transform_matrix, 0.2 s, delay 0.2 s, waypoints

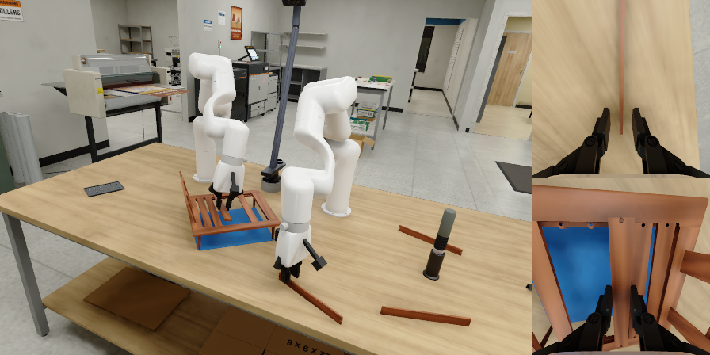R 430 0 114, 16 -10 -98, 67 -72 18, 24. L 594 320 52, 0 0 -100, 93 -37 0, 30. Camera 1315 540 646, -85 -37 -38, -42 91 5
right matrix: 0.727 0.667 0.162 0.430 0.685 -0.722 -0.100 0.000 0.050 0.184 -0.982 0.114; gripper: 0.024
left matrix: 0.374 0.927 0.002 0.594 0.927 -0.374 0.001 0.320 0.002 0.002 -1.000 0.052; gripper: 0.030

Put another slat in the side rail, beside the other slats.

right matrix: 0.726 0.668 0.161 0.429 0.686 -0.721 -0.101 0.001 0.049 0.184 -0.982 0.107; gripper: 0.019
left matrix: 0.379 0.925 0.005 0.595 0.925 -0.379 -0.002 0.320 0.000 0.005 -1.000 0.037
